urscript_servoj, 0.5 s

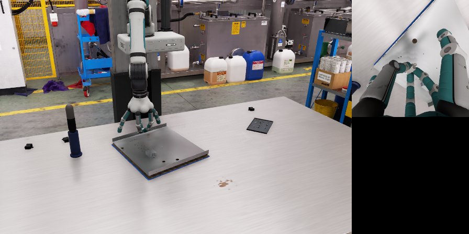R joints 18 53 101 1 28 -24, 554 -154 74, -1 2 -100, 100 8 -1, 12, tips 0 -10 146, 89 -29 145, 8 12 146, -9 13 146, -90 -29 145. Torso joints 780. Base. Camera 1702 -468 650, -85 35 -40, 38 93 0
servoj([0.3074, 0.9197, 1.7560, 0.0219, 0.4834, -0.4136])
rq_move(236)
set_thumb([0.000, -0.010, 0.146])
set_index([0.089, -0.029, 0.145])
set_middle([0.008, 0.012, 0.146])
set_ring([-0.009, 0.013, 0.146])
set_little([-0.090, -0.029, 0.145])
set_torso([0.780])
set_base([0.000, 0.000, 0.0000])

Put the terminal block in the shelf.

servoj([0.3647, 0.9887, 1.7386, 0.0245, 0.4406, -0.5255])
rq_move(255)
set_thumb([0.000, 0.003, 0.138])
set_index([0.088, -0.029, 0.145])
set_middle([0.005, -0.001, 0.139])
set_ring([-0.006, 0.004, 0.141])
set_little([-0.089, -0.029, 0.145])
set_base([0.000, 0.000, 0.0001])
